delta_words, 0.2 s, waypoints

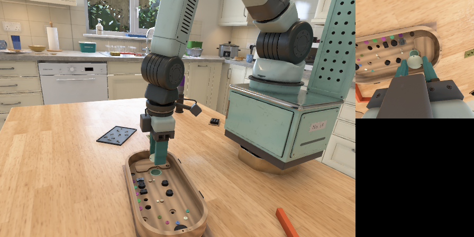R -34 290 504, -3 100 9, -34 -9 94, 41. Camera 370, 2 35 94, 100 -7 0

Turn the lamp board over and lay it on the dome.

R left 3 down 8 away 1 tipleft 1 close 2
